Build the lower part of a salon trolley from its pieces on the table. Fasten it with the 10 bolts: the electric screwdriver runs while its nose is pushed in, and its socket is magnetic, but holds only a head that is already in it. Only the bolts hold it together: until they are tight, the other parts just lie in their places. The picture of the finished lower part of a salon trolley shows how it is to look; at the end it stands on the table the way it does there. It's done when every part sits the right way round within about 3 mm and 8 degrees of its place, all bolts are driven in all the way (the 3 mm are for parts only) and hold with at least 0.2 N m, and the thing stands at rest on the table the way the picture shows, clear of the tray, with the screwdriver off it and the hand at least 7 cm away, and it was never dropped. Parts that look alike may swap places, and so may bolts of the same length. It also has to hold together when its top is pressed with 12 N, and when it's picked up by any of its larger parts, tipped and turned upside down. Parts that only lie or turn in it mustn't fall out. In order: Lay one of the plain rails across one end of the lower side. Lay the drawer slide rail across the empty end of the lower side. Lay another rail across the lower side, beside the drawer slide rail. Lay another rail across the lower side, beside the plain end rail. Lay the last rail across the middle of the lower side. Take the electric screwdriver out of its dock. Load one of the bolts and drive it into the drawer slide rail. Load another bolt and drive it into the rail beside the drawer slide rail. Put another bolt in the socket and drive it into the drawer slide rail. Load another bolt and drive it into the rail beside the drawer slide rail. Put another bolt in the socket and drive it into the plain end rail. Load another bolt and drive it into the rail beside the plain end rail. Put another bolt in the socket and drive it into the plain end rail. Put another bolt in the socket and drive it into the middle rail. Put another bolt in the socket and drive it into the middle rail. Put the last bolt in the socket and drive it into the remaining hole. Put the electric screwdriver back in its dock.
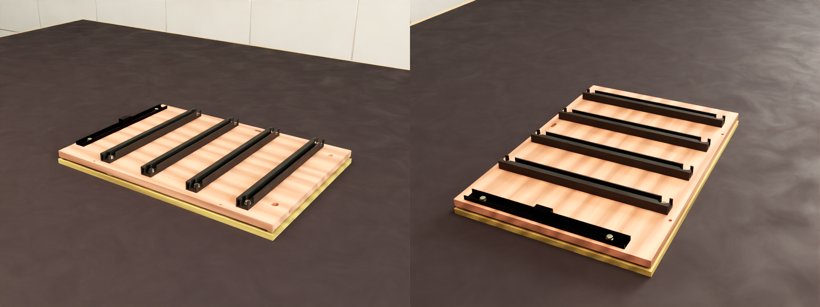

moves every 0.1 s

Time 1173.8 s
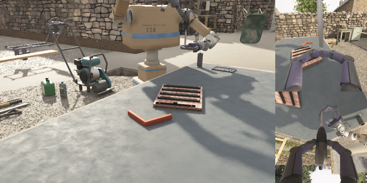C519 R571518620559580495507500600022t500481646i500520645e484477654 L571559618429500429429500571000t500508629i500495630e641557722

L500494501
L499495501
hold
hold
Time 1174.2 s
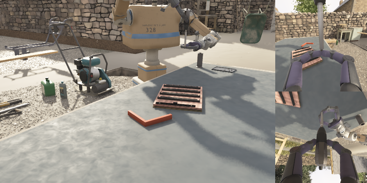C519 R571518620559580495507500600022t500481646i500520645e484477654 L571558618429500429429500571000t500508629i500495630e641557722

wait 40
L499495502
L499493502
hold
L501497501
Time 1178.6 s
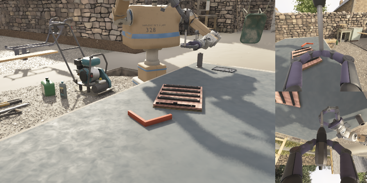C519 R571518620560580495507500600022t500481646i500520645e484477654 L571556619430501429429499570000t500508629i500495630e641556722

hold
hold
hold
hold
hold
hold
hold
hold
hold
hold
hold
hold
hold
hold
hold
hold
hold
hold
hold
hold
hold
hold
hold
hold
hold
hold
hold
hold
hold
hold
hold
hold
hold
hold
hold
hold
hold
hold
hold
hold
hold
hold
hold
hold
Ri500455470
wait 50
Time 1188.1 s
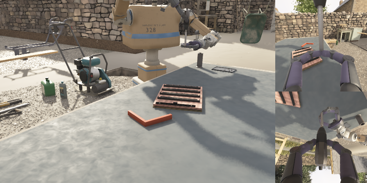C519 R571518620559580495507500600022t500481646i500520645e484477654 L572556619429500429429500571000t500508629i500495630e642556722

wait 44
Lt500498499i500504498
Lt500499500i500501500
Lt500502500i500498500
Lt500504500i500496500
L500499502t500507500i500492500
L500501503t500507500
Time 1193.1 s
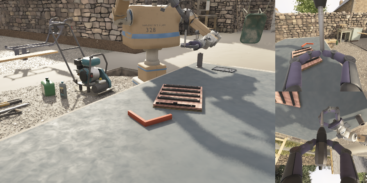C519 R571518620559580495507500600022t500481646i500520645e484477654 L572556619429500429429500571004t500512630i500491630e642556722

L502503505t500506500
L505504508t500502500
L508503510t500498500i500500501
L511501512t500497500i500501500e509498509
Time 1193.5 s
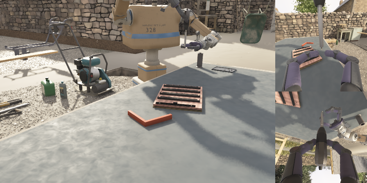C519 R571518620559580495507500600022t500481646i500520645e484477654 L574558621430500429429500570013t500516630i500487631e643557725

L515501514499500496500t500497500
L522502519498501488500
L529504523497504480500
L536506525496507472500
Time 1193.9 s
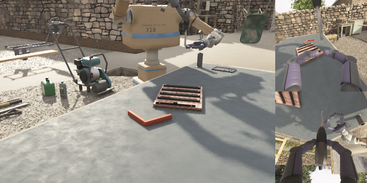C519 R571518620559580495507500600022t500481646i500520645e484477653 L583560628429510430431512571010t500514630i500487631e652552732

L539509527496509466500
L539510529496512464500
L538511529496514464500e518457508
L538513527496517465500
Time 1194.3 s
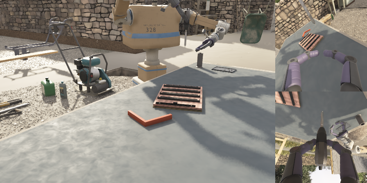C519 R571518620559580495507500600022t500481646i500520645e484477653 L597564639431536438453542577009t500513630i500487631e662536738

L539514526497519466500
L539513528498522467500
L540512530499523468500
L541512531500525469500
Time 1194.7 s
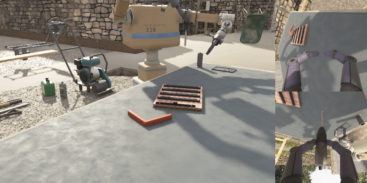C519 R571518620559580495507500600022t500481646i500520645e484477653 L617572652441568455506559581009t500513630i500487631e665522739

L541513531501527471500
L540513531503528473500e493470486
Rt500532483 L537513529504529475500
L537513528505531476500e486470479
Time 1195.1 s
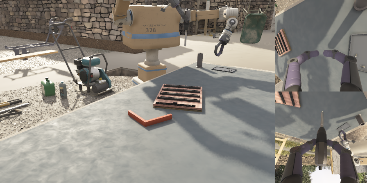C519 R571518620559580495507500600022t500481646i500520645e484477654 L632578664455586474551548571009t500513630i500487631e664511737

L536514527507532477500e482468476
L537515526508532479500
Ri500455471 L539517525510533481500
L539517524511533483500
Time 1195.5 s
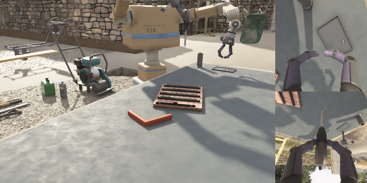C519 R571518620559580495507500600022t500481646i500520645e485477654 L651587677480598502592518535009t500513630i500487631e657502728

L533518521511529486500
L527522518511524489500
L518523513508517493500
L508519508504509496500
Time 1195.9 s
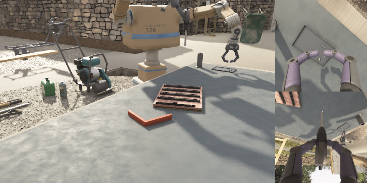C519 R571518620559580495507500600022t500481646i500520645e485477654 L663596685498598520600502503009t500513630i500487631e652504719

L502514505
hold
L499500501
hold
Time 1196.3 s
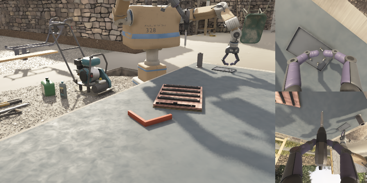C519 R571518620559580495507500600022t500481646i500520645e484477654 L664600686500598521600500500009t500513630i500487631e652507719

hold
hold
hold
hold
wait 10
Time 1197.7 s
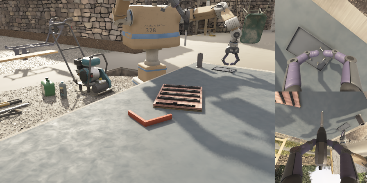C519 R571518620559580495507500600022t500481646i500520645e485477654 L664600686500598521600500500009t500513630i500487631e651507719

hold
hold
hold
hold
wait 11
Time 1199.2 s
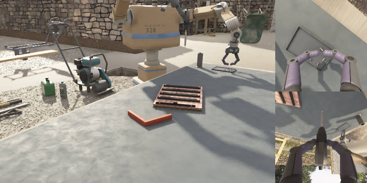C519 R571518620559580495507500600022t500481646i500520645e485477654 L664600686500598521600500500009t500513630i500487631e651507719

hold
hold
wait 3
L498500501500499500500
L499503501500498500500
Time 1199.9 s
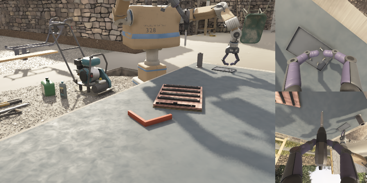C519 R571518620559580495507500600022t500481646i500520645e485477654 L664600686500598521600500501009t500513630i500487631e651507718

L499508501500498500500
L498512501500497500500
L498512501
L499510500
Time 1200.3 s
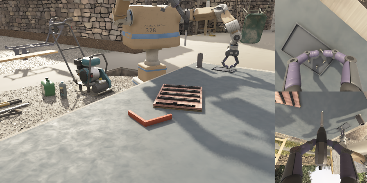C519 R571518620559580495507500600022t500481646i500520645e485477654 L664605686499598521600500504009t500513630i500487631e651511717

L499506501
L499503502
hold
hold
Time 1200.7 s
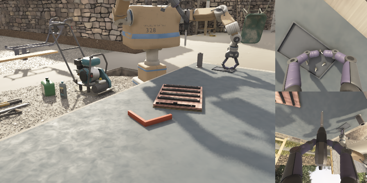C519 R571518620559580495507500600022t500481646i500520645e485477654 L664608686499598521600500504009t500513630i500487631e651512717

hold
hold
L498498501
hold
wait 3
